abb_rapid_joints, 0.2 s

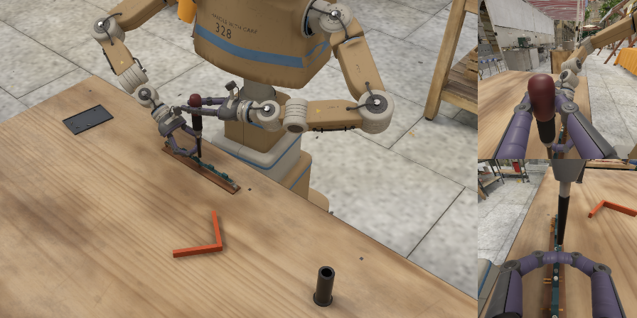R joints 64 33 -98 99 -15 2 148, 379 16 58, 12 86 -50, 99 -14 0, 0, tips 0 -6 130, 0 4 130. L joints 59 50 -77 118 -10 12 154, 367 19 247, 14 -99 -10, -99 -14 1, 11, tips 0 -9 150, 0 -36 157. Torso joints 458. Base. Camera 1352 844 1178, -61 -42 -67, -56 83 -1
T_ROB_R: MoveAbsJ [64.3,32.7,-97.9,98.7,-15.0,2.0,147.9], vmax, fine, tool0;
T_ROB_R: g_MoveTo 0.0;
T_ROB_R: Set_thumb [0.0,-5.8,129.6];
T_ROB_R: Set_index [0.0,4.3,129.9];
T_ROB_L: MoveAbsJ [59.0,50.1,-77.4,118.5,-10.2,12.3,154.2], vmax, fine, tool0;
T_ROB_L: g_MoveTo 10.8;
T_ROB_L: Set_thumb [0.0,-9.0,149.7];
T_ROB_L: Set_index [0.0,-36.3,157.0];
Set_torso [458.0];
Set_base [0.0,0.0,0.0];

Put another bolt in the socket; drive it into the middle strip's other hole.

T_ROB_R: MoveAbsJ [64.0,32.4,-98.0,98.3,-14.9,1.9,147.7], vmax, fine, tool0;
T_ROB_R: Set_thumb [0.0,-3.8,128.5];
T_ROB_R: Set_index [0.0,0.4,127.7];
T_ROB_L: MoveAbsJ [58.8,50.3,-77.5,118.1,-10.2,12.8,153.8], vmax, fine, tool0;
T_ROB_L: g_MoveTo 0.0;
T_ROB_L: Set_thumb [10.0,-57.0,109.2];
T_ROB_L: Set_index [-10.0,23.7,141.0];
Set_base [0.0,0.1,0.0];
